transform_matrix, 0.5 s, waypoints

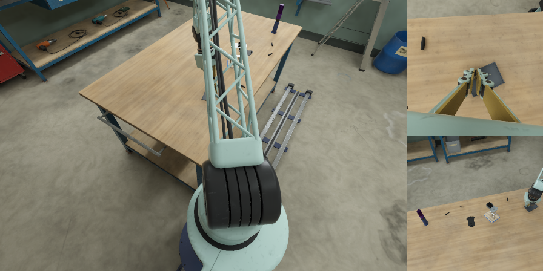R 457 -668 30, -33 9 -94, 24 97 0, 6. Base. Camera 19 149 825, 31 -49 -81, -84 -54 0
matrix: -0.911 0.244 -0.332 0.457 0.228 0.970 0.085 -0.668 0.342 0.002 -0.940 0.030; gripper: 0.006
base: 0.000 0.000 0.000

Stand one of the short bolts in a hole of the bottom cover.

matrix: -0.906 0.286 -0.314 0.458 0.265 0.958 0.108 -0.669 0.331 0.015 -0.943 0.050; gripper: 0.000
